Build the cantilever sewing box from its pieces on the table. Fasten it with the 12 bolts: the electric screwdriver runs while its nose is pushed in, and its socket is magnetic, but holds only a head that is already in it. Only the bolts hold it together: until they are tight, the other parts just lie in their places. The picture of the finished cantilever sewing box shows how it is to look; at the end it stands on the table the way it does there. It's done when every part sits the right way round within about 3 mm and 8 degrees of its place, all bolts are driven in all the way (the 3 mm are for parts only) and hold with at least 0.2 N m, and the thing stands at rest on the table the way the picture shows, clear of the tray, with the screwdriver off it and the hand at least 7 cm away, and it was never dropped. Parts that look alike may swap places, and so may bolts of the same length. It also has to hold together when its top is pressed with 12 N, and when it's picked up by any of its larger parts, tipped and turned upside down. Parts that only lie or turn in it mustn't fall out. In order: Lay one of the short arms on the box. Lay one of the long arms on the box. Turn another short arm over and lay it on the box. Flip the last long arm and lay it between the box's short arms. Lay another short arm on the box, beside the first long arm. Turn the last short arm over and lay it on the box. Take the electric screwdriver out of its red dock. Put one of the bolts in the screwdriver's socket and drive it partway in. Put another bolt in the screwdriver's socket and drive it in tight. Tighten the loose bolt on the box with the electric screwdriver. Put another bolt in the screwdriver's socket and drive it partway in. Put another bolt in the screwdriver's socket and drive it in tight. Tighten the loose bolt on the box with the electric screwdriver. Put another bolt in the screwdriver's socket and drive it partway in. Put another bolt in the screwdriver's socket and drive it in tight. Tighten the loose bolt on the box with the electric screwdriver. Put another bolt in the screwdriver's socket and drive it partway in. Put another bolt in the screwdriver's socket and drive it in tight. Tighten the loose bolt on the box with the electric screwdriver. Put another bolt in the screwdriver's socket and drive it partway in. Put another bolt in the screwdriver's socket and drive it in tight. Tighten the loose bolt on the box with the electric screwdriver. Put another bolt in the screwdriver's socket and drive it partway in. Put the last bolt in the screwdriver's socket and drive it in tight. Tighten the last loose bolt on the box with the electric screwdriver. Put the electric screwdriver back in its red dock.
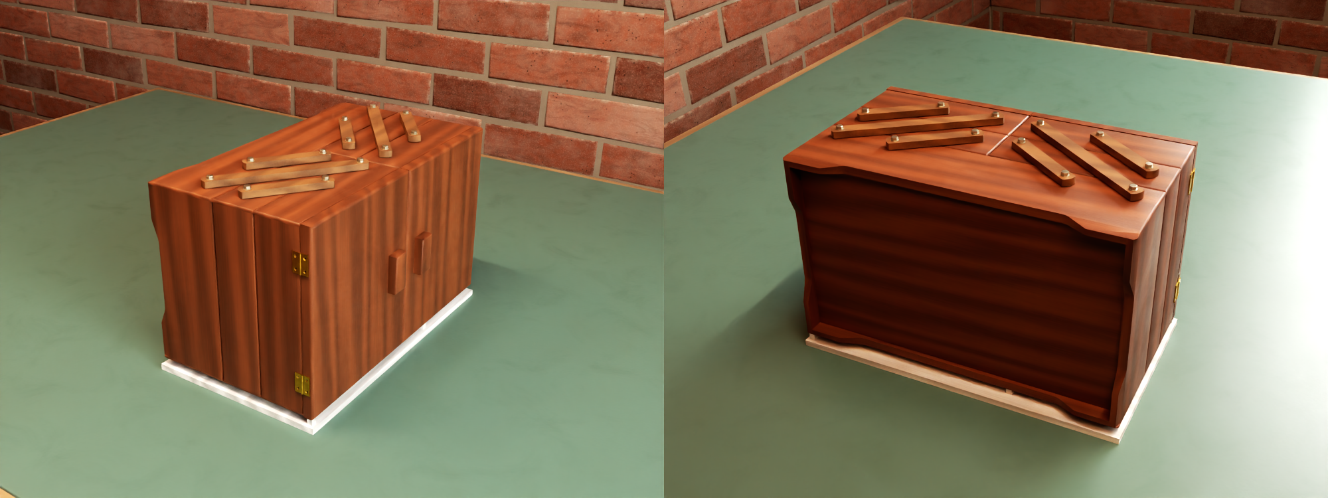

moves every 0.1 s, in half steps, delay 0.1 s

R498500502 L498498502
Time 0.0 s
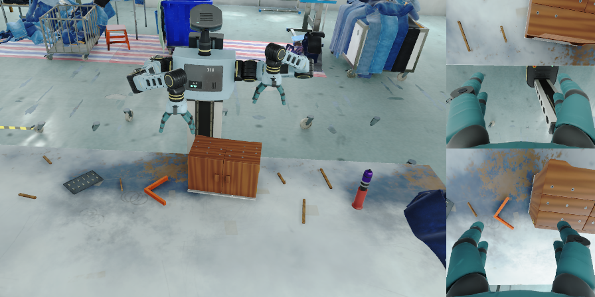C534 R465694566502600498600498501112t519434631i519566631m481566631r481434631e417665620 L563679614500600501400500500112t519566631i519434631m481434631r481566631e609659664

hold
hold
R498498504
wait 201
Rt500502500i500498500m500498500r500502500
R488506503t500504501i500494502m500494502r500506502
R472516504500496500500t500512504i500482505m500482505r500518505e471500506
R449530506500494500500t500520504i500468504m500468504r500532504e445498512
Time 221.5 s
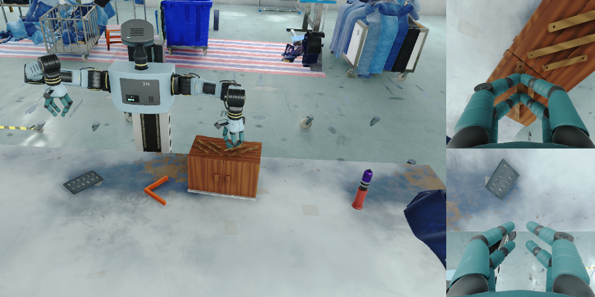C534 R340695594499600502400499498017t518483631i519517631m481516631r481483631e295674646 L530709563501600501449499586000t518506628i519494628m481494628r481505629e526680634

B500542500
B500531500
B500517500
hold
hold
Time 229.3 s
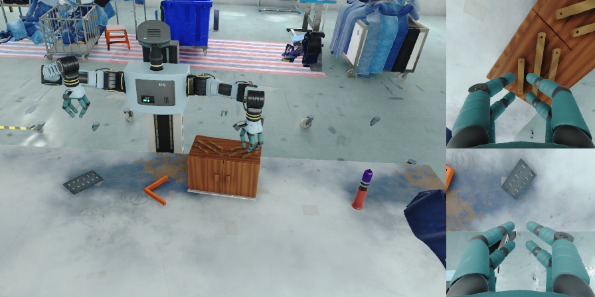C534 R354695593499600502400499498017t518483631i519517631m481516631r481483631e309674646 L542709562501600501449500586016t518516631i519484631m481484631r481516631e539681633

hold
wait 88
B500502500
B500507500
B500513500
B500520500
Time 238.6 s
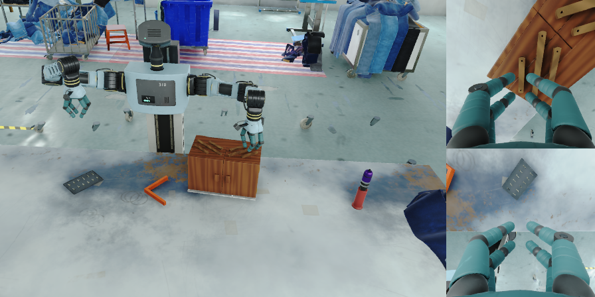C534 R356696593499600502400499499017t518483631i519517631m481516631r481483631e312674646 L545708562501600501450500586016t518516631i519484631m481484631r481516631e542681633

B500527500
B500533500
L504500502 B500539500
B500544500
B500549500
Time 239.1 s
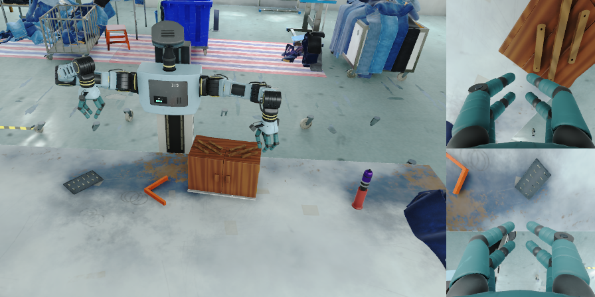C534 R375695593499600502400499499017t518483631i519517631m481516631r481483631e330674646 L564709562501600501450500586016t518516631i519484631m481484631r481516631e561681633

B500554500
B500559500
B500562500
B500565500
B501567500
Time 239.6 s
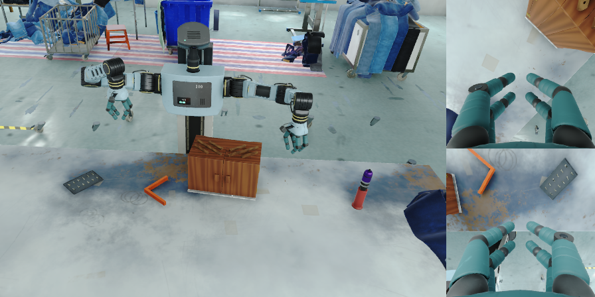C534 R407695593499600502400499499017t518483631i519517631m481516631r481483631e362674645 L596709562501600501450500586016t518516631i519484631m481484631r481516631e593681633

B501569500
B500570500
B500570500
B500570500
B500569500
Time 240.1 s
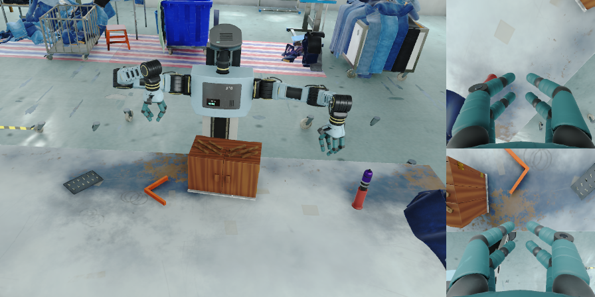C534 R445695592499600502400499499017t518483631i519517631m481516631r481483631e400674644 L634709561501600501450500586016t518516631i519484631m481484631r481516631e631681632

B500568500
B500566500
B500563500
B500559500
B500555500
